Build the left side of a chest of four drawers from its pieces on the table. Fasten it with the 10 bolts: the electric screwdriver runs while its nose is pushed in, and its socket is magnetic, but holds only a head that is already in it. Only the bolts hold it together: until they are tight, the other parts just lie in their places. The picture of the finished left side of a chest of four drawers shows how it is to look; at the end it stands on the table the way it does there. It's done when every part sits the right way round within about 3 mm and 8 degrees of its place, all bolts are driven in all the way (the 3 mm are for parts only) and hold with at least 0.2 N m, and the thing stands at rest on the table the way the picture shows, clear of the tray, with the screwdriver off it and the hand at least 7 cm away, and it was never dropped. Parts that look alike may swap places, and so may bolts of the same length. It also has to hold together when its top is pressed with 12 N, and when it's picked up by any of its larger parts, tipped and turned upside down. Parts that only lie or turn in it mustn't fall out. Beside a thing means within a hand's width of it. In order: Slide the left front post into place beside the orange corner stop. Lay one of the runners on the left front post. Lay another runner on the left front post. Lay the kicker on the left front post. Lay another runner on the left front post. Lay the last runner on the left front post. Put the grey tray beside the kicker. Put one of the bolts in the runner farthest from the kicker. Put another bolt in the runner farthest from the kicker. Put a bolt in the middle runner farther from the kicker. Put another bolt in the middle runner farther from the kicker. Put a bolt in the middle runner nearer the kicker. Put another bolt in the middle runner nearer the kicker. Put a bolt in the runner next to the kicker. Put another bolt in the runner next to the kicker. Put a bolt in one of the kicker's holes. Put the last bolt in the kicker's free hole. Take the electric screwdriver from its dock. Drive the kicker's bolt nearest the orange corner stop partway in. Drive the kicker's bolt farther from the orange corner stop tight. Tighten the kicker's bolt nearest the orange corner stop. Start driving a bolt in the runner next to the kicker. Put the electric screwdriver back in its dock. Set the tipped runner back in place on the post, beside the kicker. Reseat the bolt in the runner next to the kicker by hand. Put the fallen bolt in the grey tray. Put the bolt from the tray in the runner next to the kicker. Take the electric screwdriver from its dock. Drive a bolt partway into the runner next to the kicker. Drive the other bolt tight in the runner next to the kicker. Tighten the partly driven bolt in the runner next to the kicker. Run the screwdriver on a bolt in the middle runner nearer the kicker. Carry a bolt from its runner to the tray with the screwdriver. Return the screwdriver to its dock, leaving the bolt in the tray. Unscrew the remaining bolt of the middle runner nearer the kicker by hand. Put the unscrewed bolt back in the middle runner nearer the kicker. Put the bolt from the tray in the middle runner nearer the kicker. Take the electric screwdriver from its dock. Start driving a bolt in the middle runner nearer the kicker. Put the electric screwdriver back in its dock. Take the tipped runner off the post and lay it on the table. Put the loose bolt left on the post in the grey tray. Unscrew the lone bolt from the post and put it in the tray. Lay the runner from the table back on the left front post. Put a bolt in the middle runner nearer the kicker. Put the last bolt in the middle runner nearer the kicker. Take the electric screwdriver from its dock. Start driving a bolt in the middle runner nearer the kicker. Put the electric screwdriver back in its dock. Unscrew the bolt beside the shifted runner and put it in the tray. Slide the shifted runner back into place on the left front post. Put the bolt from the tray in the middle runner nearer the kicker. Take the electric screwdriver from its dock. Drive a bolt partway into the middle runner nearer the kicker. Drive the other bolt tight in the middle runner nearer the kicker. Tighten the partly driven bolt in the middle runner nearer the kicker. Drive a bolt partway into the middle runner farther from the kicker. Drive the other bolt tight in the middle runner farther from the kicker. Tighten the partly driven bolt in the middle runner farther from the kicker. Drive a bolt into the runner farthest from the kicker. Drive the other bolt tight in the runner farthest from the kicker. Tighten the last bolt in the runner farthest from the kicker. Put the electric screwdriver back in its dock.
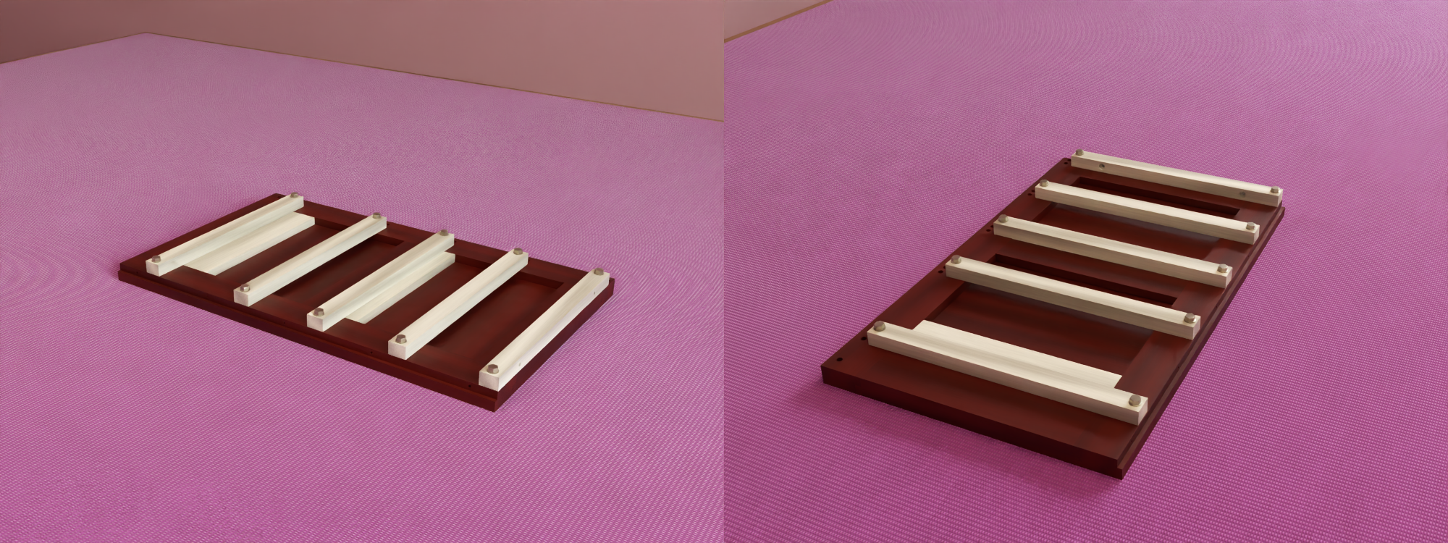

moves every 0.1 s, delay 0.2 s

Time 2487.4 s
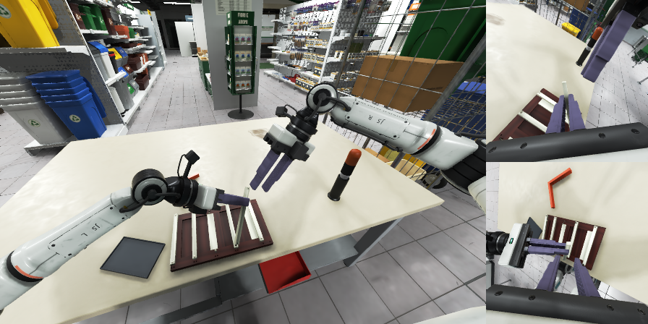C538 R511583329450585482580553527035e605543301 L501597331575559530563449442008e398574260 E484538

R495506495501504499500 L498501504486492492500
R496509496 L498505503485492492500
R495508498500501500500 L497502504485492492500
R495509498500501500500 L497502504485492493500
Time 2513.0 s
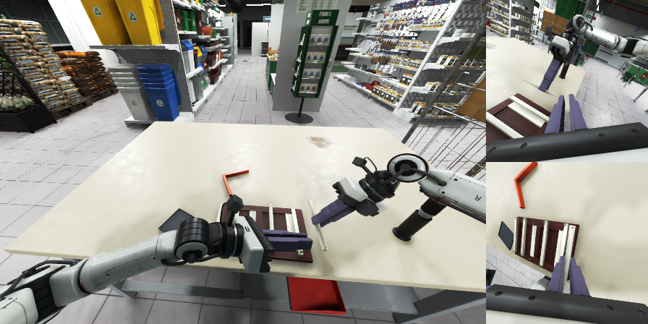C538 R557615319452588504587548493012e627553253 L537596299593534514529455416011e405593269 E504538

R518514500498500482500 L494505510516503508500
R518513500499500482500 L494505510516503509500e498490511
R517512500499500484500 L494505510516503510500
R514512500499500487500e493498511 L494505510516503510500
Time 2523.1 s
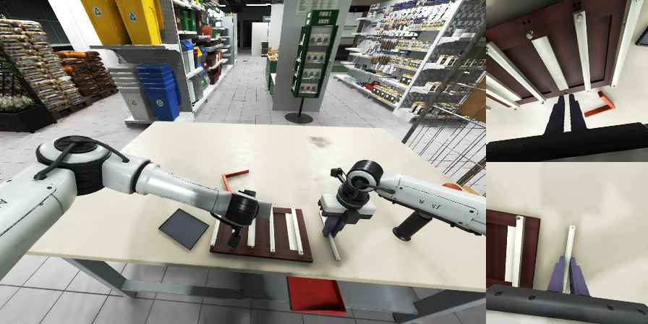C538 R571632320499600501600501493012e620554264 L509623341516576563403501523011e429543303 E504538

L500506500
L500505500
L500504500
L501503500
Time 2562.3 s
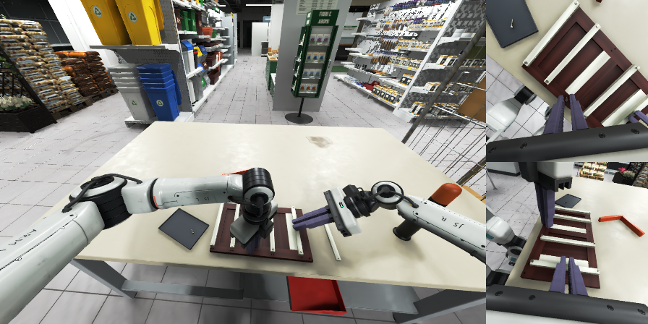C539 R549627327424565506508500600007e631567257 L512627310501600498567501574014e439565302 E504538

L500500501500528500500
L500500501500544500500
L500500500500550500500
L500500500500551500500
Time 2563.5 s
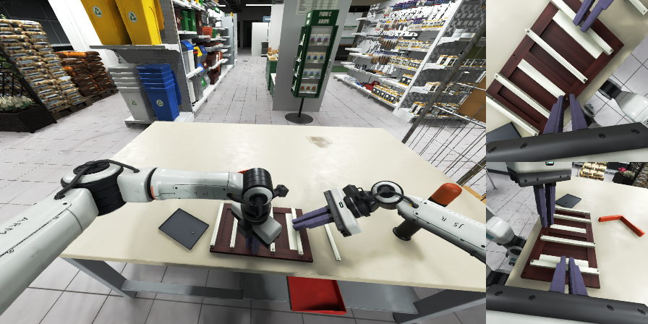C539 R549627327424565506508500600007e631567257 L514627312499600499564500423014e439557305 E504538

L500500500500551500500
L501500500500551500500
L501500501500550500500
L500500501499550500500
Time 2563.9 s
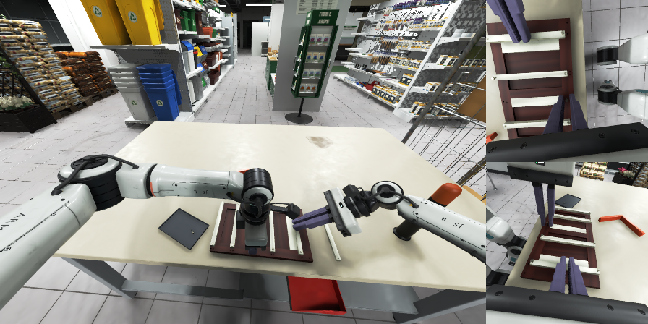C539 R549627327424565506508500600007e631567257 L515627311499600500493500400014e439554305 E504538

L500501500499551500500
L500501500500551500500
L500500500500550500500
L500500501500550500500
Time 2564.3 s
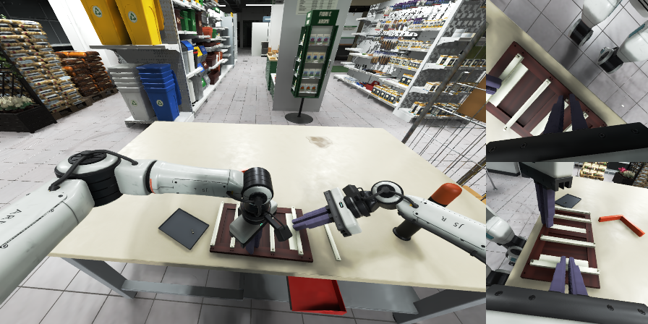C539 R549627327424565506508500600007e631567257 L515627310499600501426500433014e439552306 E504538

L500500501500551500500
L500500500500551500500
L500500500500551500500
L500501501500550500500
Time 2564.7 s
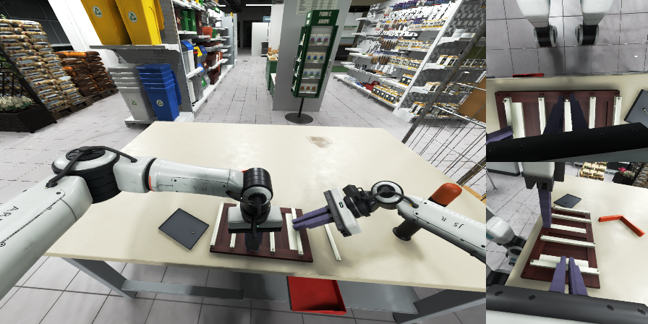C539 R549627327424565506508500600007e631567257 L514627309501600501400501503014e439550306 E504538

L500501501500550500500
L501500500500543500500
L501500500500523501500
L500501500500507501500
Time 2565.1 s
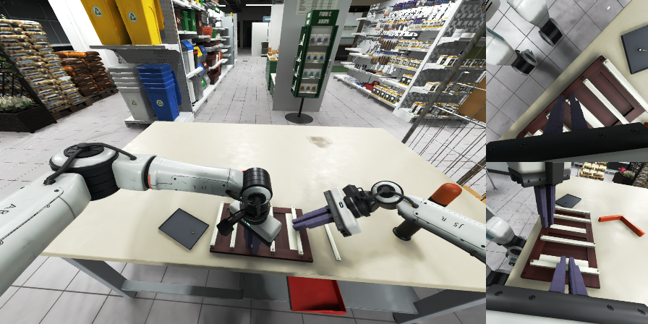C539 R549627327424565506508500600007e631567257 L512627309502600500430501571014e439548306 E504538

hold
hold
L500500501500499500486
hold
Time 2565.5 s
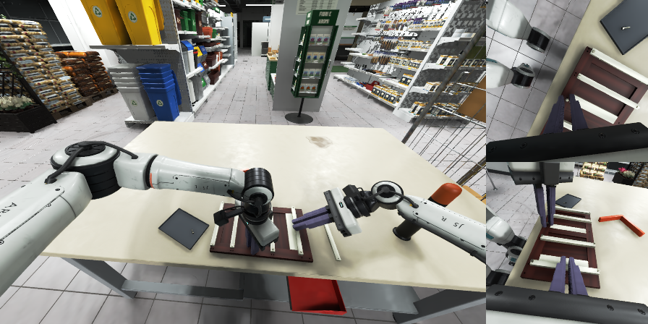C539 R549627327424565506508500600007e631567257 L512627309501600500446500584014e440547306 E504538

hold
hold
hold
hold
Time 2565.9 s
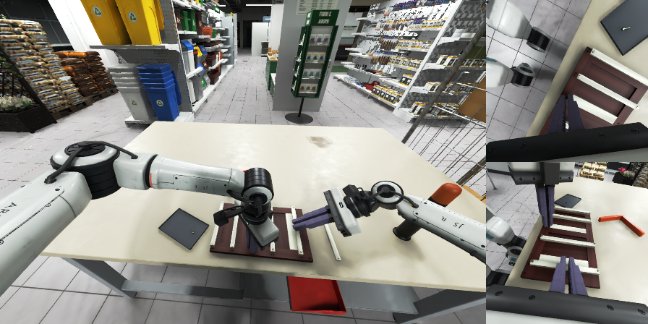C539 R549627327424565506508500600007e631567257 L512627309501600500446500584006e440547306 E504538

hold
hold
hold
hold
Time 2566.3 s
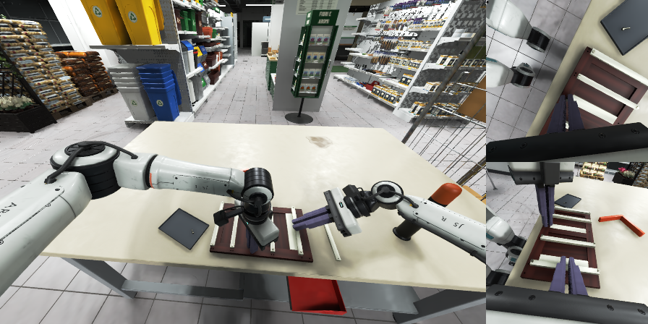C539 R549627327424565506508500600007e631567257 L512627309501600500446500584006e440547306 E504538

hold
hold
hold
hold
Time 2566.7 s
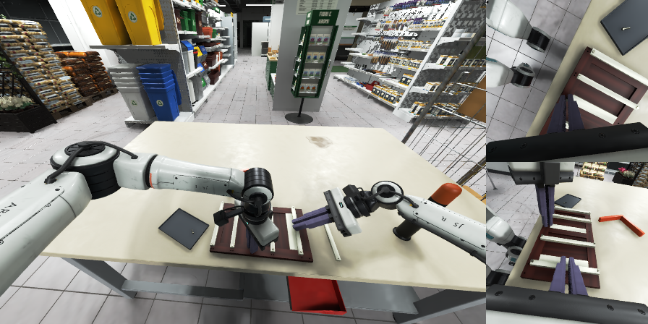C539 R549627327424565506508500600007e631567257 L512627309501600500446500584006e440547306 E504538

hold
hold
hold
L500501500500491500500
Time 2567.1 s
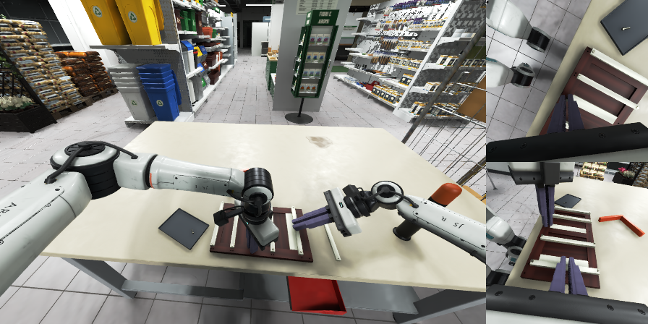C539 R549627327424565506508500600007e631567257 L512627309501600500446500584006e440547306 E504538

L500500500500471500500
L500500500500455500500
L500500500500450500500
L500500500500450500500
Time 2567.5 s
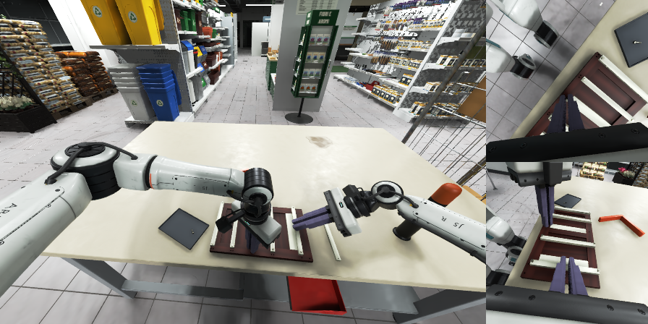C539 R549627327424565506508500600007e631567257 L513627308501600501424500565006e440548306 E504538

L500500501500449499500
L500500501500449499500
L501500500499450500500
L501500500499450500500
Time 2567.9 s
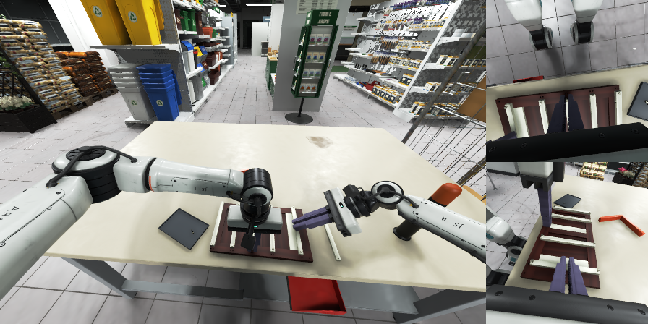C539 R549627327424565506508500600007e631567257 L514627309501600501400501494006e439550306 E504538

L500500500500449500500
L500500500500449500500e499501500
L501500501500449500500
L501500501500450500500
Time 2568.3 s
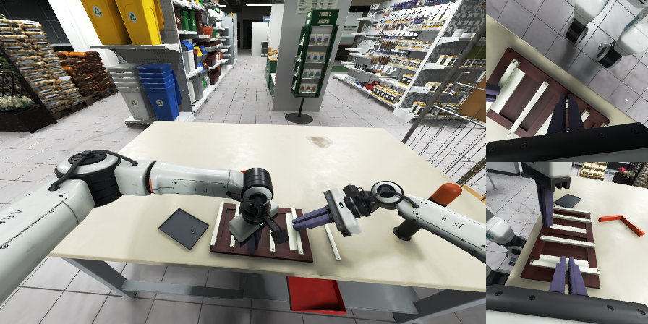C539 R549627327424565506508500600007e631567257 L515627310499600501432500427006e439552306 E504538

L500500500500450500500
L500500500500449500500
L500500501500449500500
L500500501500449500500
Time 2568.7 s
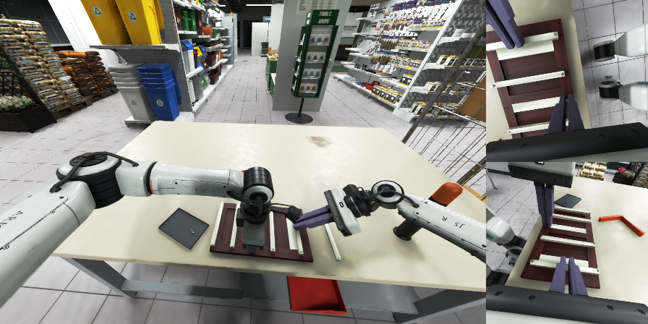C539 R549626327424565506508500600007e631567257 L515627311499600500501500400006e439553305 E504538

L500500501501450500500
L500500501501450500500
L500500501500449500500
L500500501500449500500
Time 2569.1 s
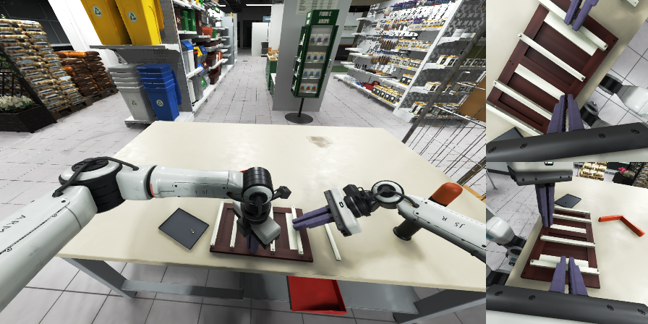C539 R549626327424565506508500600007e631567257 L514627312499600499570500429006e439556305 E504538

L500500500500449500500
L500500500500450500500
L500500500500450500500
L500500500500449500500
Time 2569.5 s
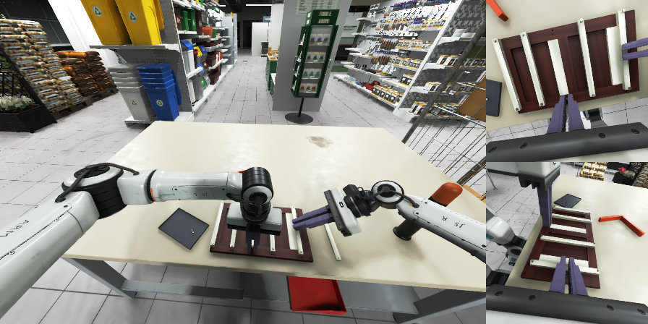C539 R549626327424565506508500600007e631567257 L512627312500600498600500498006e438559304 E504538

L500500500500449500500
L500500500499459500500
L500500500499479501500
hold
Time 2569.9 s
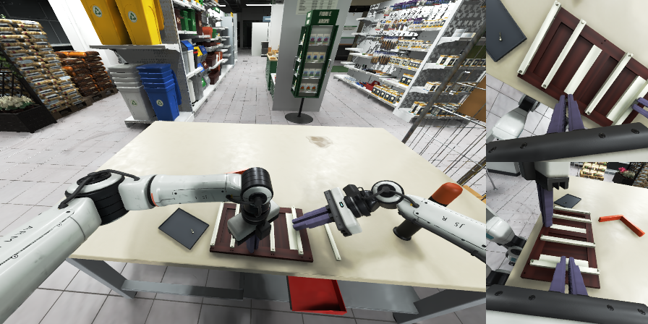C539 R549626327424565506508500600007e631567257 L511627311501600499575500566006e438563303 E504538

hold
hold
hold
hold
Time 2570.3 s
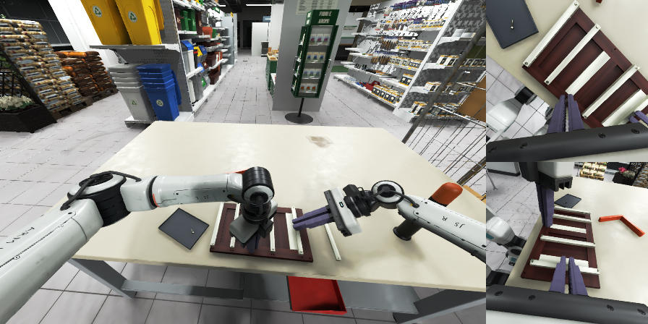C539 R549626327424565506508500600007e631567257 L511627311501600498567501574006e439564303 E504538

L500500500500500500500
hold
hold
hold
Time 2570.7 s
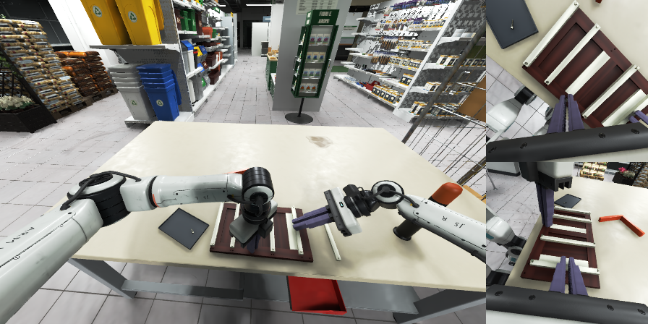C539 R549626327424565506508500600007e631567257 L511627311501600499567500574006e439564303 E504538

hold
hold
hold
hold
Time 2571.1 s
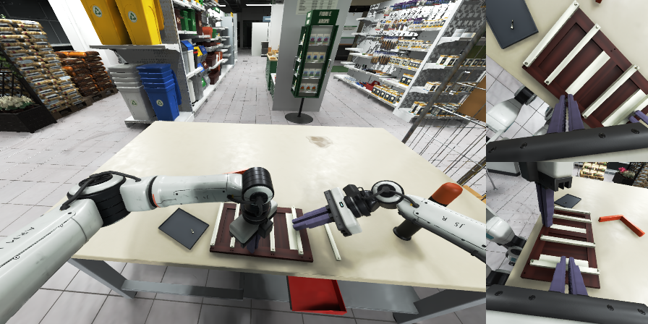C539 R549626327424565506508500600007e631567257 L511627311501600499567500574006e439564303 E504538

hold
hold
hold
hold
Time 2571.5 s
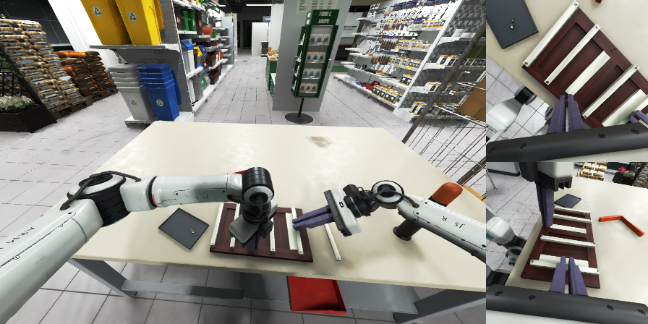C539 R549626327424565506508500600007e631567257 L511627311501600499567500574006e439564303 E504538

hold
hold
hold
hold
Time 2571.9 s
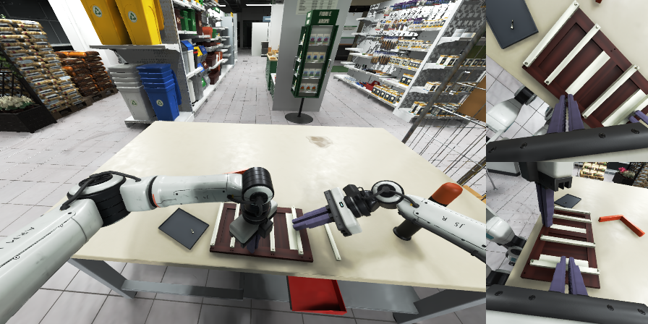C539 R549626327424565506508500600007e631567257 L511627311501600499567500574006e439564303 E504538

L500501500500500500514
L500501500500500500508
hold
hold
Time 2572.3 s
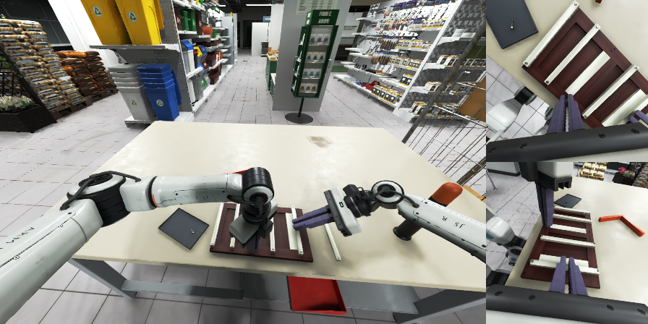C539 R549626327424565506508500600007e631567257 L511627311501600499567500574006e439564303 E504538

hold
L501500501500513500500
L501500501500534500500
L500499501500547500500
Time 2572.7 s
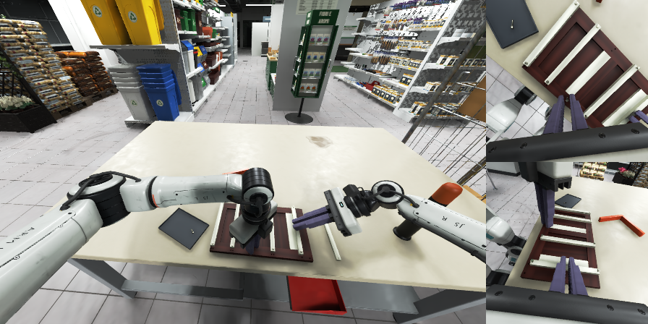C539 R549626327424565506508500600007e631567257 L511627310501600499569500572014e438564303 E504538

L500500501500550500500
L500500500500551500500
L500501500499551500500
L500500501500550500500
